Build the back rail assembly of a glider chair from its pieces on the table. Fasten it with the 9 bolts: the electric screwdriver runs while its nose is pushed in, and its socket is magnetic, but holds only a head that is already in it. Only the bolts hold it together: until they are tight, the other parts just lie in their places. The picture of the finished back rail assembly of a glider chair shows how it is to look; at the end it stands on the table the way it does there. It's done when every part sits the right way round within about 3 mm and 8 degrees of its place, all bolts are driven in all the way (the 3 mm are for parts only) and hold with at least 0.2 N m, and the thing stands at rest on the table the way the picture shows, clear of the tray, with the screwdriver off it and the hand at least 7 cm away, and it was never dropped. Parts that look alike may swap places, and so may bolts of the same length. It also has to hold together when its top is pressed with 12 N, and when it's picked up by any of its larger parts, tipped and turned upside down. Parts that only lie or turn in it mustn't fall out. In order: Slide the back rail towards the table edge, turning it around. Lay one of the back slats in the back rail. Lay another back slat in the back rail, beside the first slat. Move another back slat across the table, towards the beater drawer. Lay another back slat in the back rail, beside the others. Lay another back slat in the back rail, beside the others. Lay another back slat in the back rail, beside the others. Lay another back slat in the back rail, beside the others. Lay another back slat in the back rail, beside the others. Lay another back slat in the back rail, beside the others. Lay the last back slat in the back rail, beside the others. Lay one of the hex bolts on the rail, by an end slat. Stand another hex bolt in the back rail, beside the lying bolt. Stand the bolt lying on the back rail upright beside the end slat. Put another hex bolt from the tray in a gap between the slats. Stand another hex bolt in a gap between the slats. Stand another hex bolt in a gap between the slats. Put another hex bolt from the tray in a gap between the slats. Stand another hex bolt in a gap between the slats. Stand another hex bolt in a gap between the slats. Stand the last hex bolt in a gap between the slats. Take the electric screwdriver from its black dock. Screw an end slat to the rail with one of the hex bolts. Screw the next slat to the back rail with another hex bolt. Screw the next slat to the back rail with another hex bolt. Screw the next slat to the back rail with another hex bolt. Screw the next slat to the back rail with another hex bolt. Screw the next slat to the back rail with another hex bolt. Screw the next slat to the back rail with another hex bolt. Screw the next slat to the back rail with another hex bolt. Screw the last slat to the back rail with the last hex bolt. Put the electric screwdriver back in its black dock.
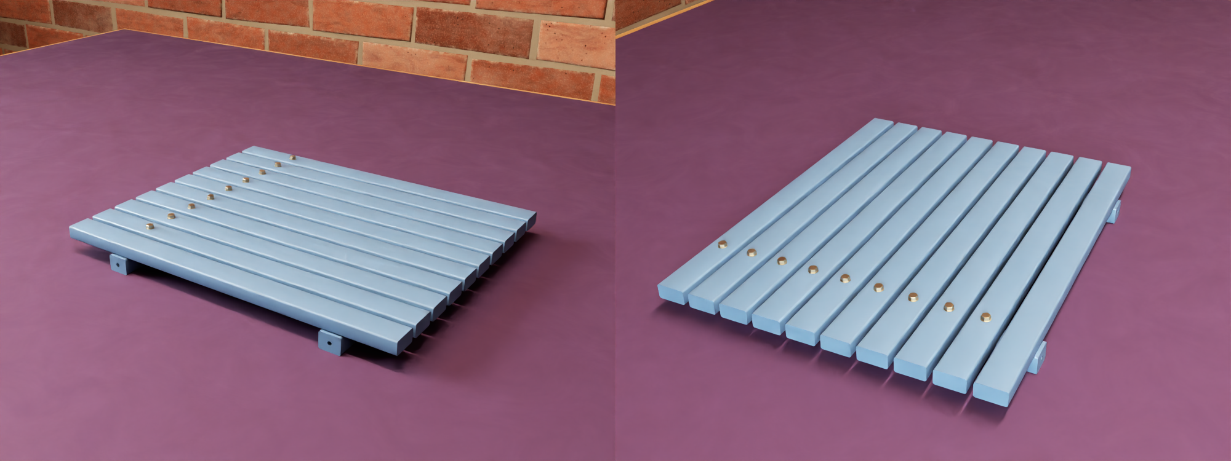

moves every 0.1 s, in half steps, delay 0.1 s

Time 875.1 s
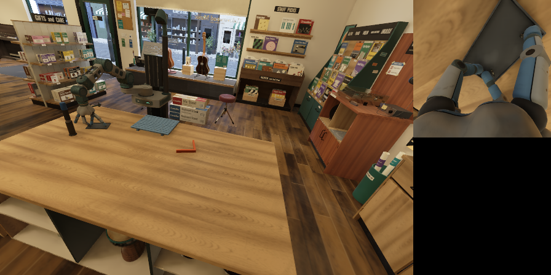C530 R293668546500600509498509400003t500489655i606500651m500511656r392500651e310569600

Ri494500503
Ri494500503r505500502
Rr504500502
Ri496500502r505500502
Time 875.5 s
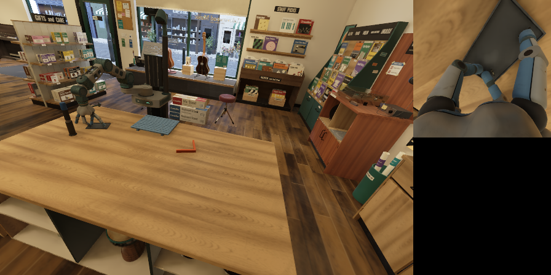C530 R293668546500600509498509400003t500489655i600500655m500511656r398500654e310568600

Rr505500502
hold
hold
hold
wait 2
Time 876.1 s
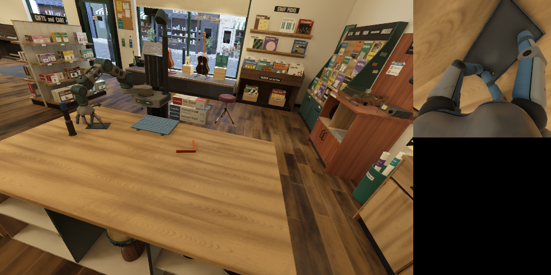C530 R293668546500600509498509400003t500489656i598500655m500511656r403500655e310568600

R500500500
R500496500
R500486500
R500474500
R506464499500498500500
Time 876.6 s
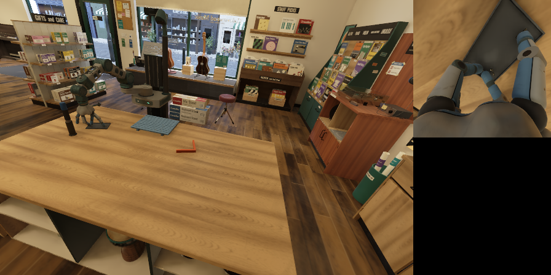C530 R293666546500600509498509400003t500489656i598500656m500510655r403500655e310567601

R516458500500494500500
R541462498500488500500
R567472497500482498500e530482511
R587484494500476498500
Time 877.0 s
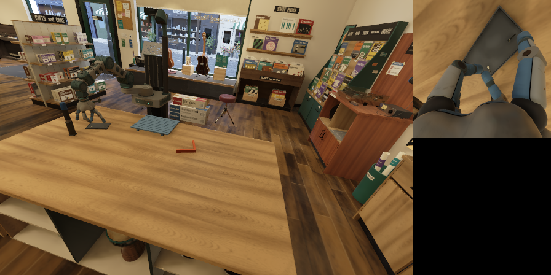C530 R299658545500600509505509401003t500489656i598500656m500510655r403500655e315562604

R594494495500472498500
R600496495499470496500
R603494498499470496500
R604492502497472497500
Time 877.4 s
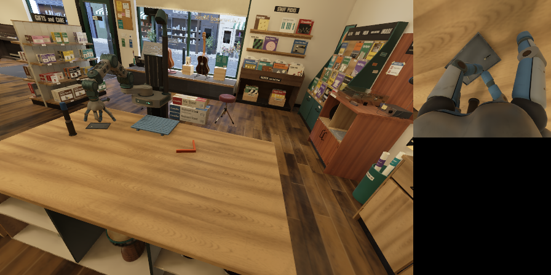C530 R317656544500600508523508403003t500489656i598500656m500510655r403500655e322560604

R606494504498472499500
R607496508498470499500
R608498511499470496500e545496507
R607500514499470496500
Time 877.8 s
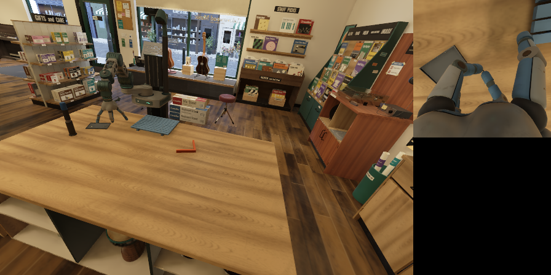C530 R343655545499600506546506411003t500489656i598500656m500510655r403500655e335557605

R604500512500470498500
R606498512498470499500
R607498516497470497500
R604500521497470497500
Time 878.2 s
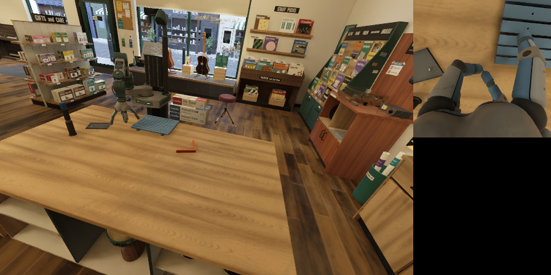C530 R366655548500600504564504424003t500489656i598500656m500510655r403500655e346556605

R603502523500470498500
R603502523498470499500
R603500523498470499500e550508504
R600498528498470499500
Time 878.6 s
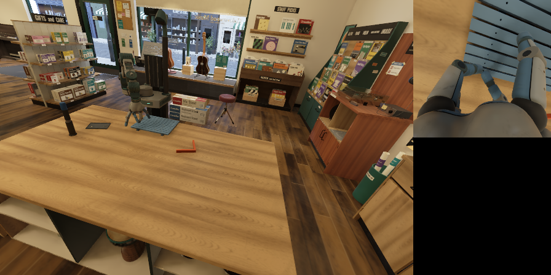C530 R388655553500600503580502440003t500489656i598500656m500510655r403500655e357557606

R599498530498470499500
R599500532498470499500
R598500535498468499500
R591500532498470499500
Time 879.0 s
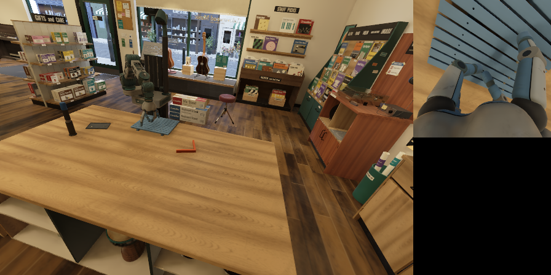C530 R409655559500600501591501460003t500489656i598500656m500510655r403500655e368558607

R584502530498474500500
R561506521498482500500
R537510515500488500500
R514506507
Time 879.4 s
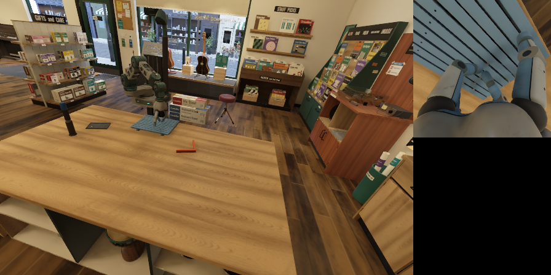C530 R425656565499600500597501476003t500489656i598500656m500510655r403500655e377559608

R505502503500498498500
hold
hold
R500498498
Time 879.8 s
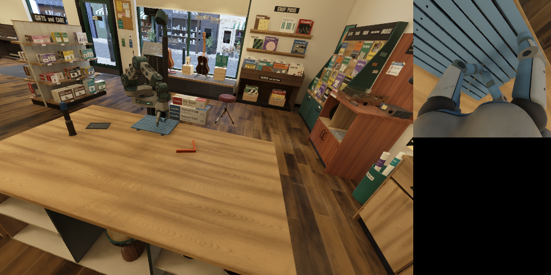C530 R426657566500600500597500478003t500489656i598500656m500510655r403500655e377559608

hold
hold
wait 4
R503504505
R505508513
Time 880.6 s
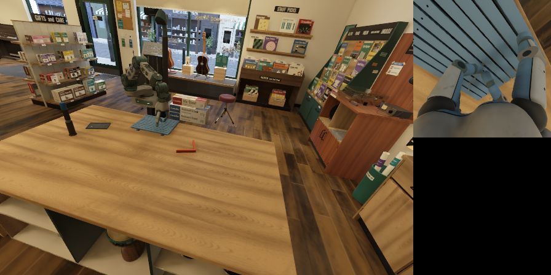C530 R426656565500600500597500477003t500489656i598500656m500510655r403500655e377559608

R510512522
R511514528e507508511
R511518526
R508518516
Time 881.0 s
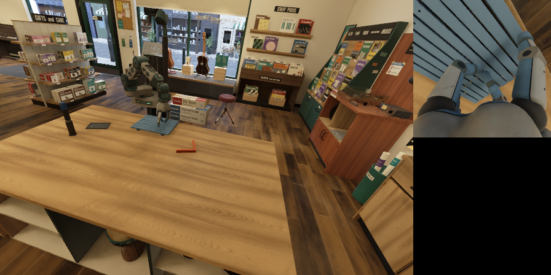C530 R428659570500600500597500477003t500489656i598500656m500510655r403500655e378560610

R504514507
R500510502
hold
R500502500
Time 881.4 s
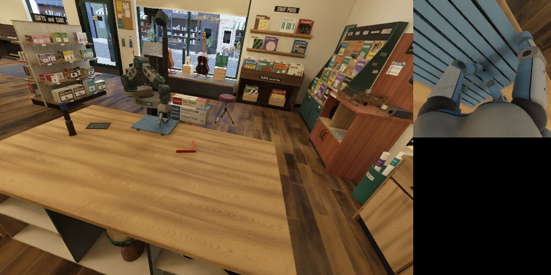C530 R429662572500600500597500477003t500489656i598500656m500510655r403500655e379561610

hold
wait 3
Rt500505497i501500499m500491495r499500500
Rt500501499i510500494m500497498r491500495
Rt500495501i515500491m500504501r484500491
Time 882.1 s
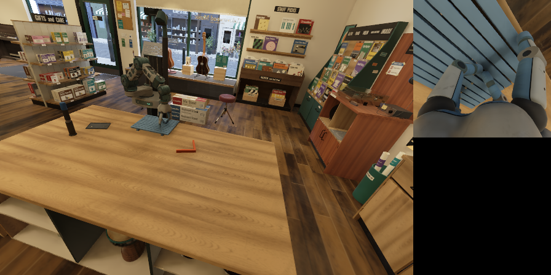C530 R429662572500600500597500477003t500489656i597500656m500510655r402500655e379561610

Rt500493502i521500487m500508502r480500487
Rt500493502i518500487m500509503r482500487
Rt500497501i512500490m500505502r488500490
Rr494500495
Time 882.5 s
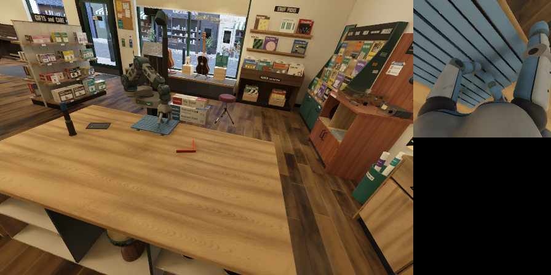C530 R429662572500600500597500477015t500483657i618500643m500516657r383500643e379561610

Rm500501500r497500498
hold
R498496500
R498492500
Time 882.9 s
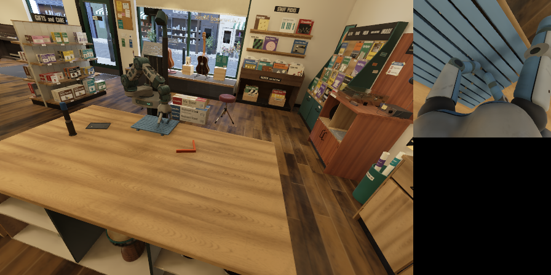C530 R429662572500600500597500477018t500482658i624500638m500519658r376500638e379561610

R500486500
R499482496
R494482483
R487484474
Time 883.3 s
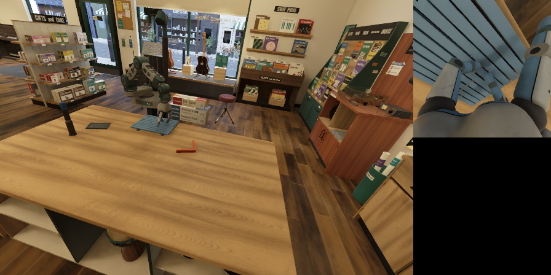C530 R429660571500600500597500477018t500482658i624500638m500519658r376500638e379560610

R486488469
R487492474
R492496485
hold
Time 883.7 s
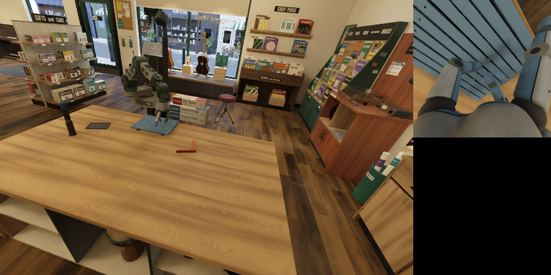C530 R426657565500600500597500477018t500482658i624500638m500519658r376500638e377560608

hold
hold
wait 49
R498500499500502500500
R486500495500506500500
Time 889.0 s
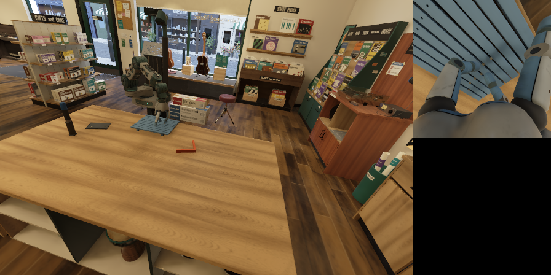C530 R426657565500600500597500477018t500482658i624500638m500519658r376500638e377560608

R468500488500512500500
R443500478500522500500
R424502470500530500500
R411500465500536500500
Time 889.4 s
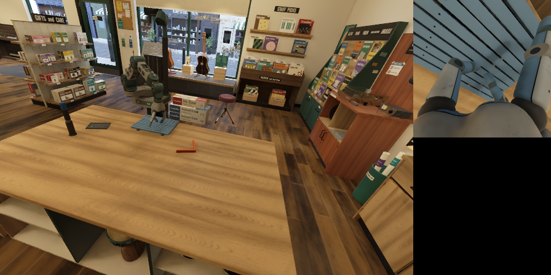C530 R417657562500600500594500466018t500482658i624500638m500519658r376500638e373559608

R404498465500538500500
R402496465500538500500
R402494465500536502500
R401496470500536502500
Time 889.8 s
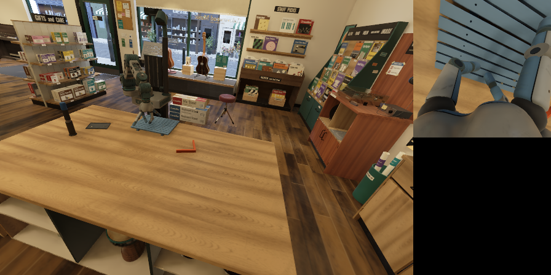C530 R394656553500600500579500439018t500482658i624500638m500519658r376500638e359557606

R400498474500536500500
R401496476500536500500e447502501
R401496476500538500500
R403500477500536500500
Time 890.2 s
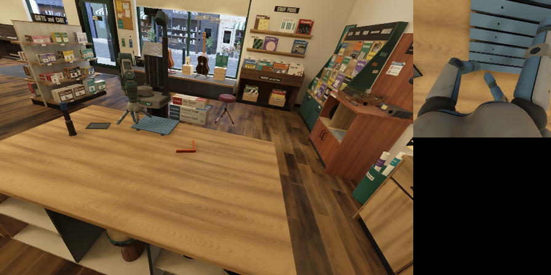C530 R376656549500600500562500421018t500482658i624500638m500519658r376500638e351556606

R402502480500536500500
R401500484500536500500
R400498488500536500500
R399500491500536502500
